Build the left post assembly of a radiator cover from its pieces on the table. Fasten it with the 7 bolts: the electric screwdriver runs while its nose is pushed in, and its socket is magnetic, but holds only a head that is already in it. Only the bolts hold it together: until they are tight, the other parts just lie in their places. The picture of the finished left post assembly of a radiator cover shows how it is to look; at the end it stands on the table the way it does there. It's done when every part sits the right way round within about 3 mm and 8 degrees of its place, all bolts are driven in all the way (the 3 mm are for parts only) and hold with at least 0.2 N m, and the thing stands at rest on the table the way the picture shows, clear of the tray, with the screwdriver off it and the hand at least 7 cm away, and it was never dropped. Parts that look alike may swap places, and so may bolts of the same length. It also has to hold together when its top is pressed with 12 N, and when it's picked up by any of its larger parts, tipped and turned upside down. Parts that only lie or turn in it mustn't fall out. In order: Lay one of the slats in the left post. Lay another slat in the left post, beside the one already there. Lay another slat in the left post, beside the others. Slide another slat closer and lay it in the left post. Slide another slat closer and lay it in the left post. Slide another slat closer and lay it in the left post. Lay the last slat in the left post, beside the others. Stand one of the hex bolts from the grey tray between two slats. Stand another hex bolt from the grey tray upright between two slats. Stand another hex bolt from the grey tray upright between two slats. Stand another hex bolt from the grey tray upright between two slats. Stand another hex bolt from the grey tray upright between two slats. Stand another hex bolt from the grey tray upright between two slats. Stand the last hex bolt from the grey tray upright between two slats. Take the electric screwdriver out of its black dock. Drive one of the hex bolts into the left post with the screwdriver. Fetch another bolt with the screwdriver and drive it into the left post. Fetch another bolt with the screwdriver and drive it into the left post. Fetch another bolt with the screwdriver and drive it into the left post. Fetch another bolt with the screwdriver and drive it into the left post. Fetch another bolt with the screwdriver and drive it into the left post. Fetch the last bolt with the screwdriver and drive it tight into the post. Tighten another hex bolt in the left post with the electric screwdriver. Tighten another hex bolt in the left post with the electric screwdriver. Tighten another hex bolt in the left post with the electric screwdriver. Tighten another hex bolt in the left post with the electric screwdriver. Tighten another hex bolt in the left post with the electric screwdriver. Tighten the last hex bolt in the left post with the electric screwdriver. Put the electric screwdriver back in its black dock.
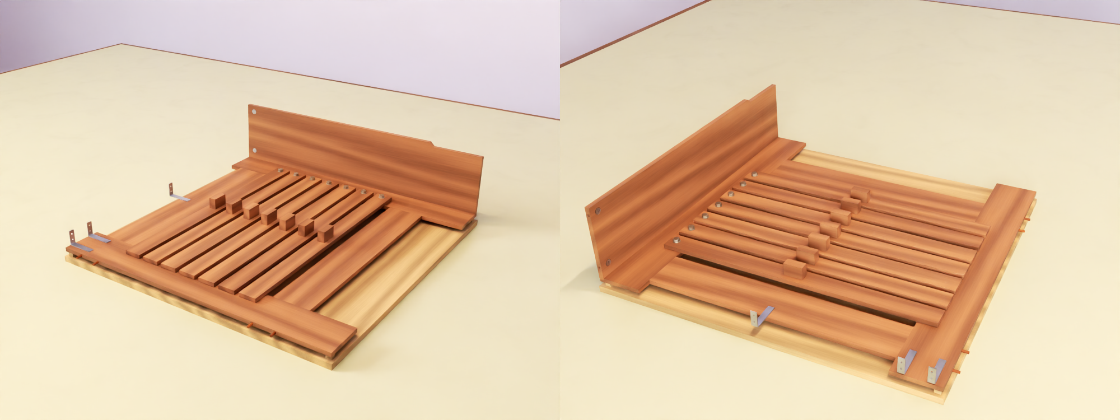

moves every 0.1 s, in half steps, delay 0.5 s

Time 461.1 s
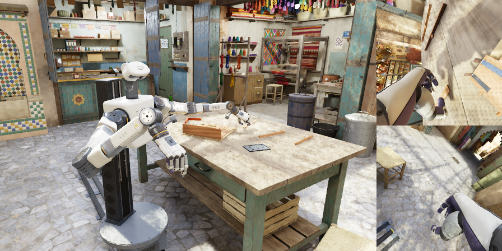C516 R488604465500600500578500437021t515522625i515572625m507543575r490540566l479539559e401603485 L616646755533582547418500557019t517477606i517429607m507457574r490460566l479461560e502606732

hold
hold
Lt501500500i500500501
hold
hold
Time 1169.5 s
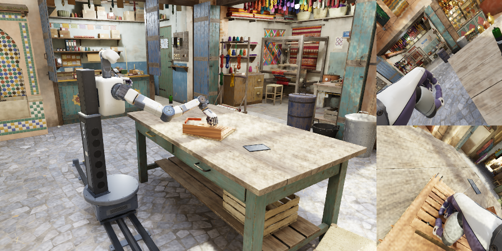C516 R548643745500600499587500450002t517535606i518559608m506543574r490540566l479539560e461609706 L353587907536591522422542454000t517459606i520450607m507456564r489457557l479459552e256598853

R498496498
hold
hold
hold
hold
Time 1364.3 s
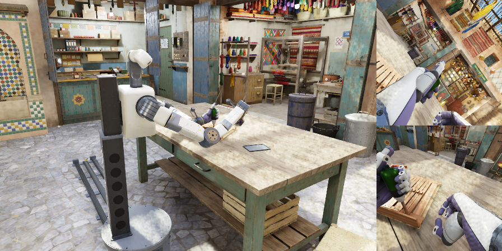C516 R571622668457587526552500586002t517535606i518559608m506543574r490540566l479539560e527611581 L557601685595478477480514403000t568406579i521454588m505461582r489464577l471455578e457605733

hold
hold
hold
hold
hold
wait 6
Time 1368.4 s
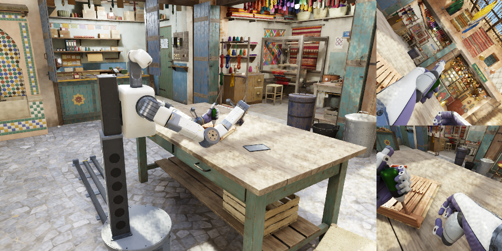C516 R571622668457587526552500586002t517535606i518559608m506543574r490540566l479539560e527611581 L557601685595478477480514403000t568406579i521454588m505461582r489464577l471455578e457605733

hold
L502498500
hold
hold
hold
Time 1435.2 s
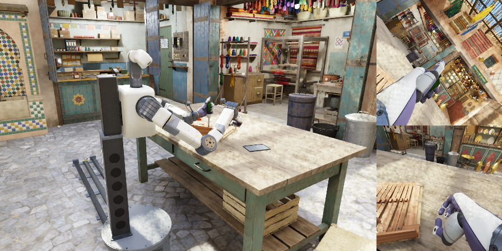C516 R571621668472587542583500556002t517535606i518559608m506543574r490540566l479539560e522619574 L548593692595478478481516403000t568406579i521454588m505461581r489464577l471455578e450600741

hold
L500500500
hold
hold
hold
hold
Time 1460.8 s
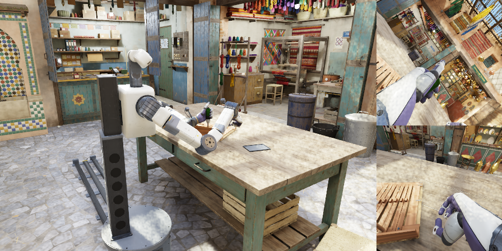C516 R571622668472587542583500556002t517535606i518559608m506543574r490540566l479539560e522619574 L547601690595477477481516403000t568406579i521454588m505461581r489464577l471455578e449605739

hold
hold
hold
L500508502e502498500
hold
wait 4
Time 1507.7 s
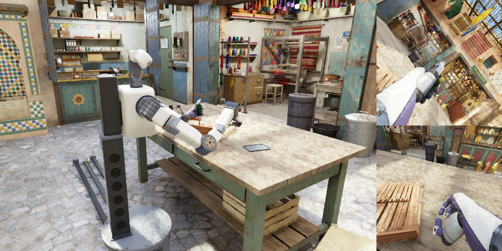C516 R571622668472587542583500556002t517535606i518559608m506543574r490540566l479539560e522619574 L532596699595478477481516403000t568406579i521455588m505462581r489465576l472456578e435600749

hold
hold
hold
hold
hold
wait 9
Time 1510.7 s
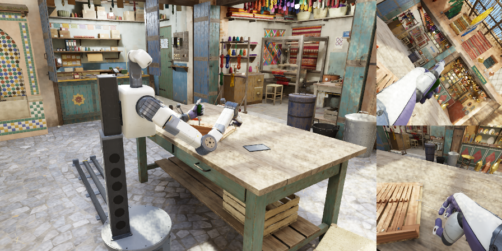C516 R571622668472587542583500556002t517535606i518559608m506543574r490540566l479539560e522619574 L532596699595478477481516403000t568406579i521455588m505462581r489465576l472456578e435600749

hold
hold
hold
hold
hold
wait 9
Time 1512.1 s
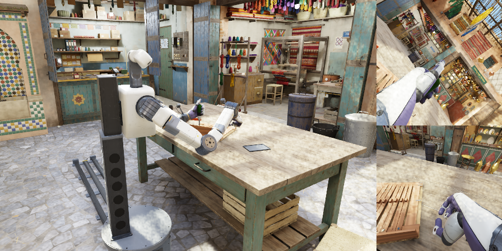C516 R571622668472587542583500556002t517535606i518559608m506543574r490540566l479539560e522619574 L532596699595478477481516403000t568406579i521455588m505462581r489465576l472456578e435600749

hold
hold
hold
hold
hold
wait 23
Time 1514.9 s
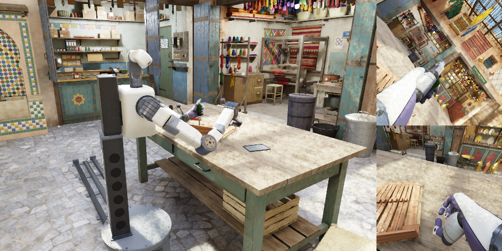C516 R571622668472587542583500556002t517535606i518559608m506543574r490540566l479539560e522619574 L532596699595478477481516403000t568406579i521455588m505462581r489465576l472456578e435600749

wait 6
L502500498
L504500498
L504502500
L502506500
L500508500
hold
L500502500
L500502500
hold
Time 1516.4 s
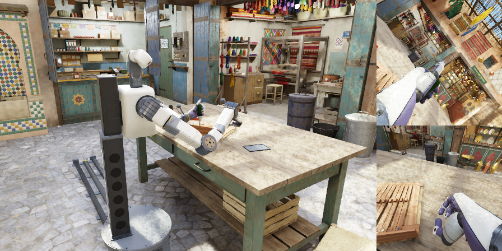C516 R571622668472587542583500556002t517535606i518559608m506543574r490540566l479539560e522619574 L533597699595478477481516403000t568406579i521455588m505462581r489465576l472456578e435600748

hold
hold
hold
hold
hold
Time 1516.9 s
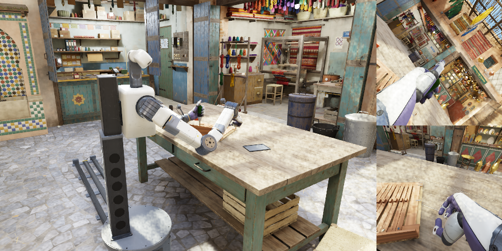C516 R571622668472587542583500556002t517535606i518559608m506543574r490540566l479539560e522619574 L533598699595478477481516403000t568406579i521455588m505462581r489465576l472456578e435601748

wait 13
L498498498
hold
hold
hold
hold
hold
hold
hold
hold
hold
hold
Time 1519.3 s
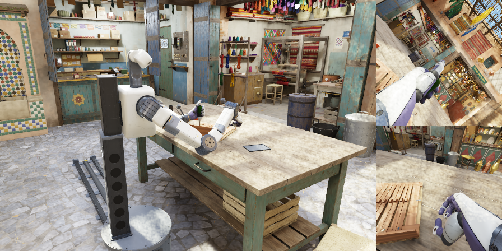C516 R571622668472587542583500556002t517535606i518559608m506543574r490540566l479539560e522619574 L533598699595478477481516403000t568406579i521455588m505462581r489465576l472456578e435601748

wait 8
L500500502
hold
hold
hold
hold
hold
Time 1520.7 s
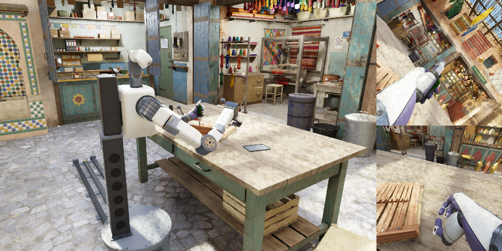C516 R571622668472587542583500556002t517535606i518559608m506543574r490540566l479539560e522619574 L533598699595478477481516403000t568406579i521455588m505462581r489465576l472456578e435601748

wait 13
L500500500
L500502500
L500504500
L500504500
hold
hold
L500500500
hold
hold
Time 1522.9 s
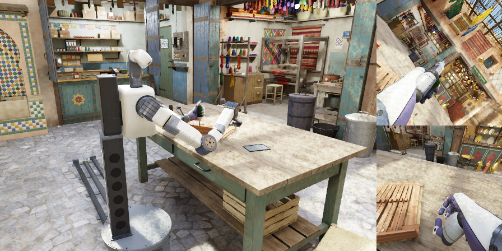C516 R571622668472587542583500556002t517535606i518559608m506543574r490540566l479539560e522619574 L533599699595478477481516403000t568406579i521455588m505462581r489465576l472456578e435601748

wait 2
L498500500
L498502500
L498502500
L498502500
hold
L500502500
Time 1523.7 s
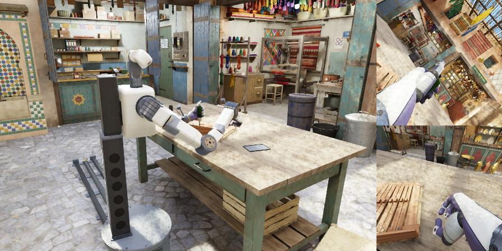C516 R571622668472587542583500556002t517535606i518559608m506543574r490540566l479539560e522619574 L533600699595478477481516403000t568406579i521455588m505462581r489465576l472456578e435601748

hold
hold
hold
hold
hold
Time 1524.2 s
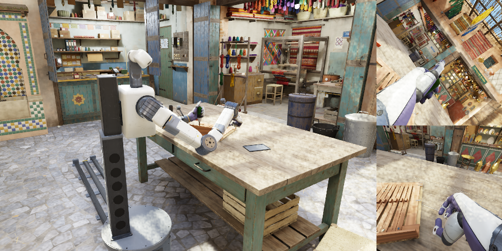C516 R571622668472587542583500556002t517535606i518559608m506543574r490540566l479539560e522619574 L532600699595478477481516403000t568406579i521455588m505462581r489465576l472456578e435602748

hold
hold
hold
hold
hold
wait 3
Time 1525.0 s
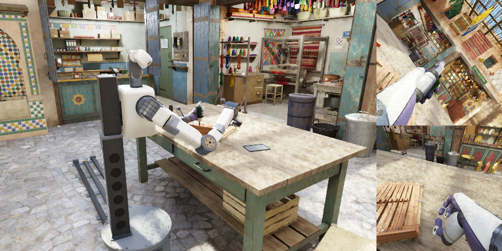C516 R571622668472587542583500556002t517535606i518559608m506543574r490540566l479539560e522619574 L532601699595478477481516403000t568406579i521455588m505462581r489465576l472456578e435602748

hold
hold
hold
hold
hold
hold
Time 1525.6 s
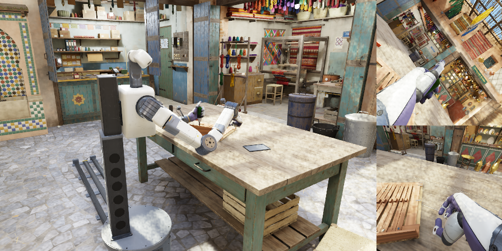C516 R571622668472587542583500556002t517535606i518559608m506543574r490540566l479539560e522619574 L532601699595478477481516403000t568406579i521455588m505462581r489465576l472456578e435602748

hold
hold
hold
hold
hold
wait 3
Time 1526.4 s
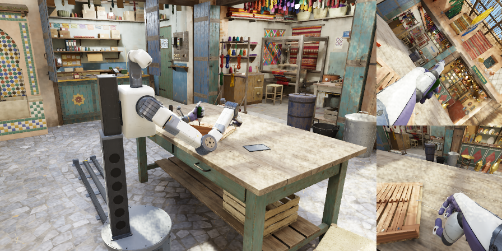C516 R571622668472587542583500556002t517535606i518559608m506543574r490540566l479539560e522619574 L532601699595478477481516403000t568406579i521455588m505462581r489465576l472456578e435602748

hold
hold
hold
hold
hold
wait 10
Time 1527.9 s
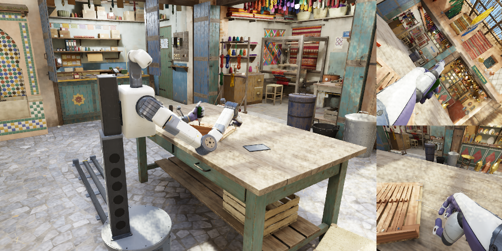C516 R571622668472587542583500556002t517535606i518559608m506543574r490540566l479539560e522619574 L532601699595478477481516403000t568406579i521455588m505462581r489465576l472456578e435602748

hold
hold
hold
hold
hold
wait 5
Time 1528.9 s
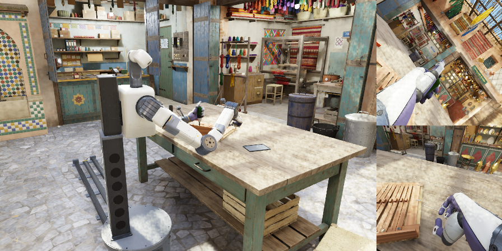C516 R571622668472587542583500556002t517535606i518559608m506543574r490540566l479539560e522619574 L532601699595478477481516403000t568406579i521455588m505462581r489465576l472456578e435602748

hold
hold
hold
hold
hold
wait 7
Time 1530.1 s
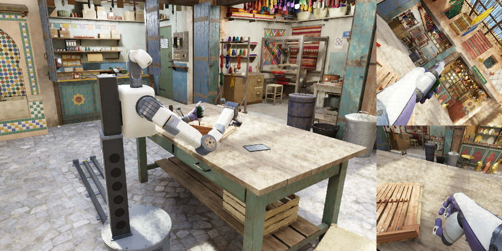C516 R571622668472587542583500556002t517535606i518559608m506543574r490540566l479539560e522619574 L532601699595478477481516403000t568406579i521455588m505462581r489465576l472456578e435602748

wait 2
L500500500
L498502500
L498506498
L500506498
L500508500
L500508502
L500508502
L500508500
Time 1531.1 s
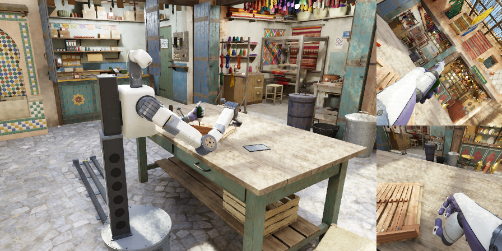C516 R571622668472587542583500556002t517535606i518559608m506543574r490540566l479539560e522619574 L532601699595478477481516403000t568406579i521455588m505462581r489465576l472456578e435602748

L500508500
hold
hold
hold
L500508502
hold
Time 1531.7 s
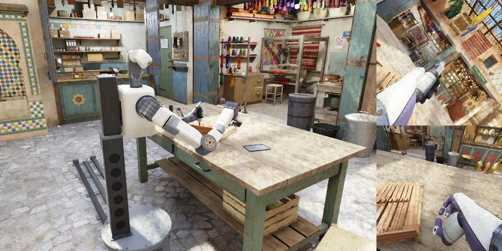C516 R571622668472587542583500556002t517535606i518559608m506543574r490540566l479539560e522619574 L532601699595478477481517403000t568406579i521455588m505462581r489465576l472456578e435602748

hold
hold
hold
hold
hold
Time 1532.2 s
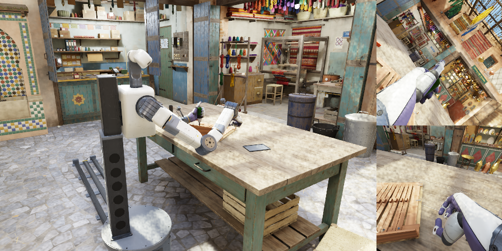C516 R571622668472587542583500556002t517535606i518559608m506543574r490540566l479539560e522620574 L532601699595478477480517403000t568406579i521455588m505462581r489465576l472456578e435602748

hold
hold
hold
L500508500
hold
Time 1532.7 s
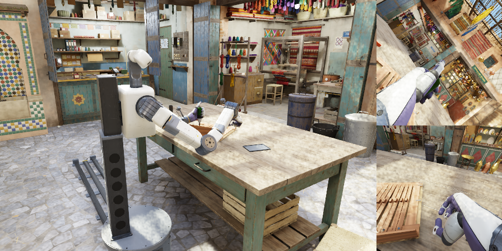C516 R571622668472587542583500556002t517535606i518559608m506543574r490540566l479539560e522619574 L532602699595478477481517403000t568406579i521455588m505462581r489465576l472456578e435602748

hold
L500508502
hold
hold
hold
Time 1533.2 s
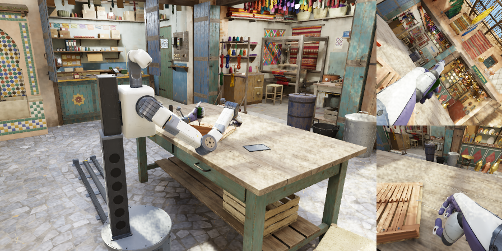C516 R571622668472587542583500556002t517535606i518559608m506543574r490540566l479539560e522619574 L532602699595478477481517403000t568406579i521455588m505462581r489465576l472456578e435602748

hold
hold
L498508500
hold
hold
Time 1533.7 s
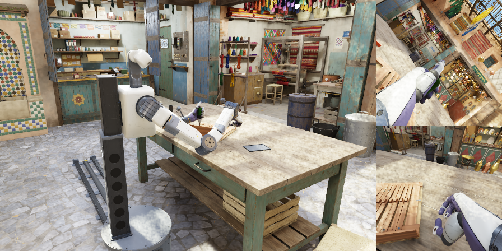C516 R571622668472587542583500556002t517535606i518559608m506543574r490540566l479539560e522619574 L533602699595478477481517403000t568406579i521455588m505462581r489465576l472456578e435602748

L500508502
hold
hold
hold
hold
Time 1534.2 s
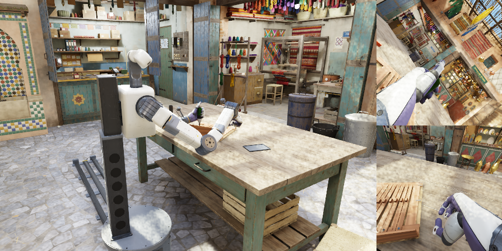C516 R571622668472587542583500556002t517535606i518559608m506543574r490540566l479539560e522619574 L532602699595478477481517403000t568406579i521455588m505462581r489465576l472456578e435603748

hold
hold
hold
hold
L500502500
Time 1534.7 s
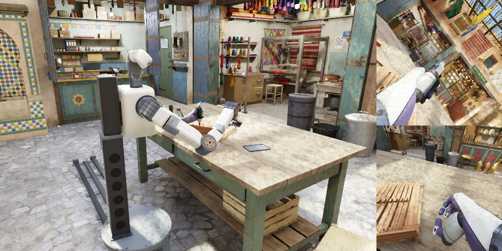C516 R571622668472587542583500556002t517535606i518559608m506543574r490540566l479539560e522619574 L532602699595478477481517403000t568406579i521455588m505462581r489465576l472456578e435603748

L500496500
L500492500e502490502
L500486502
L498480500
L498478500
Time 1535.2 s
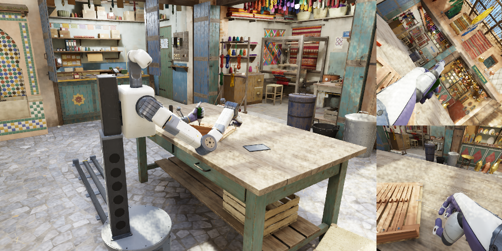C516 R571622668472587542583500556002t517535606i518559608m506543574r490540566l479539560e522619574 L532602699595478477481517403000t568406579i521455588m505462581r489465576l472456578e435603748

L500484500
hold
hold
hold
hold
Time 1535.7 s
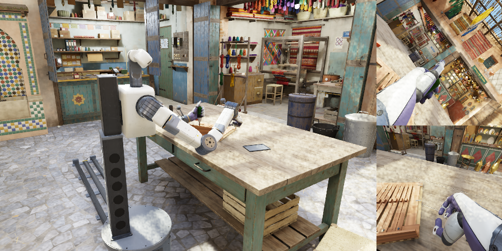C516 R571622668472587542583500556002t517535606i518559608m506543574r490540566l479539560e522619574 L532600699595478477481516403000t568406579i521455588m505462581r489465576l472456578e435601748

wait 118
L500494500
L500476498
L500454498
L500434500e506468510
L500422500
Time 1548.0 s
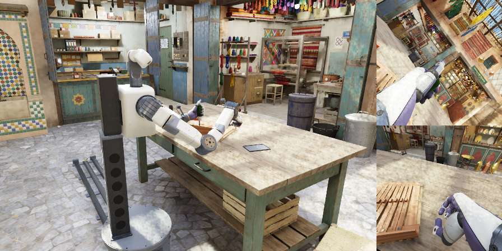C516 R571622668472587542583500556002t517535606i518559608m506543574r490540566l479539560e522619574 L532598699595478477481516403000t568406579i521455588m505462581r489465576l472456578e435600748

L500420500
L498430500
L498448500e504472506
L498464498
L500484500
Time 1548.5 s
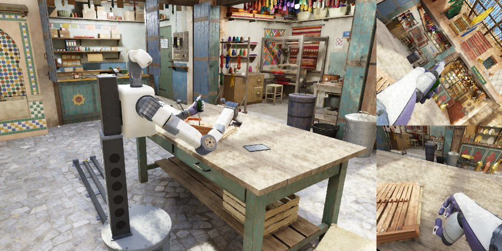C516 R571622668472587542583500556002t517535606i518559608m506543574r490540566l479539560e522619574 L533588699595478477481516403000t568406579i521455588m505462581r489465576l472456578e435597749

L500494500
hold
hold
hold
hold
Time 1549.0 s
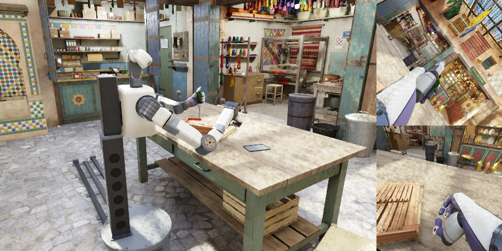C516 R571622668472587542583500556002t517535606i518559608m506543574r490540566l479539560e522619574 L532574699595478477481516403000t568406579i521455588m505462581r489465576l472456578e436590751

B500498500
B501492500
B502488500
B501490500
hold
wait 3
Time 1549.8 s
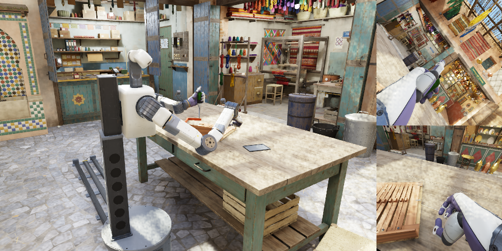C516 R571622668472587541583500556002t517535606i518559608m506543574r490540566l479539560e523619573 L533574699595478477481516403000t568406579i521455588m505462581r489465576l472456578e437590750

hold
hold
hold
hold
hold
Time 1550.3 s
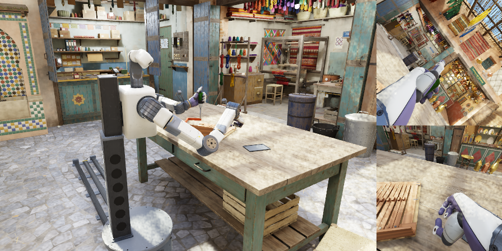C516 R572622665472587541583500556002t517535606i518559608m506543574r490540566l479539560e524619571 L534574697595478477481516403000t568406579i521455588m505462581r489465576l472456578e438590748

hold
hold
hold
hold
hold
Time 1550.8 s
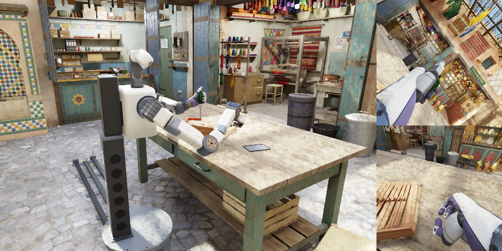C516 R573622665472587542583500556002t517535606i518559608m506543574r490540566l479539560e524619571 L534574696595478477481516403000t568406579i521455588m505462581r489465576l472456578e438590748

L502498502
L513496515
L529494531
L546490550
L559488565
L565488573e498480506
L566488575
L566488575
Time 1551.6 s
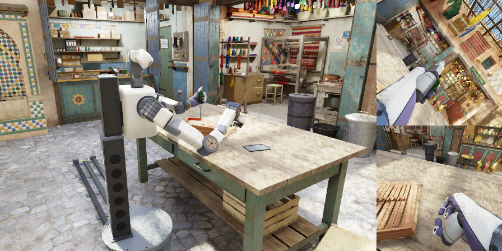C516 R573622665472587542583500556002t517535606i518559608m506543574r490540566l479539560e524619571 L535573697595478477481516403000t568406579i521455588m505462581r489465576l472456578e438589748

L566486577e514484497
L566486577
L565488573
L559490567e526488491
L549490554
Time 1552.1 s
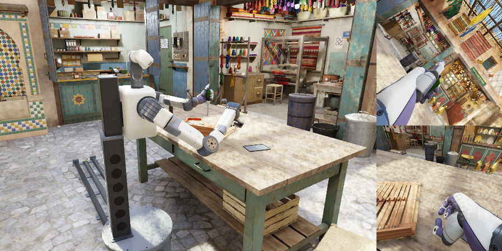C516 R573622665472587541583500556002t517535606i518559608m506543574r490540566l479539560e524620571 L550571713595478477481517403000t568406579i521455588m505462581r489465576l472456578e437586749

L536490542
L523494527
L511496515
hold
hold
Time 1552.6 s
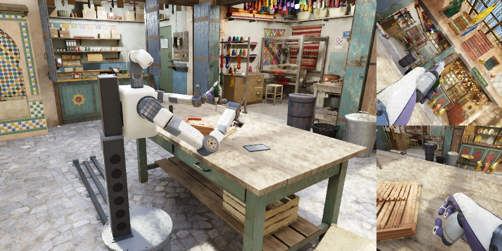C516 R573622665472587541583500556002t517535606i518559608m506543574r490540566l479539560e524620571 L567568732595478477480517403000t568406579i521455588m505462581r489465576l472456578e442584748

hold
hold
hold
Le502486500
Le504468502
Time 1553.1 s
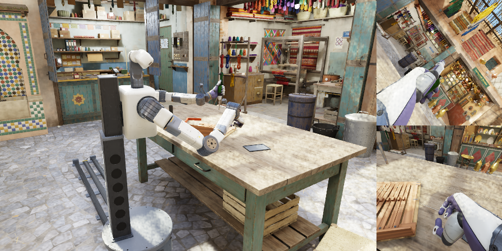C516 R573622665472587542583500556002t517535606i518559608m506543574r490540566l479539560e524620571 L573567739595478477480517403000t568406579i521455588m505462581r489465576l472456578e445583746

Le506454502
Le506452502
Le508448500
Le508450496
Re500498500 Le510448494
Le512448493
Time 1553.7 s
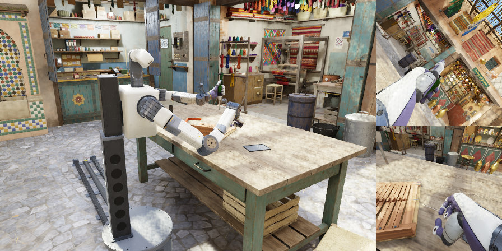C516 R573622665472587542583500556002t517535606i518559608m506543574r490540566l479539560e524619571 L573567738595478477480517403000t568406579i521455588m505462581r489465576l472456578e446580747

Le508460492
hold
hold
hold
hold
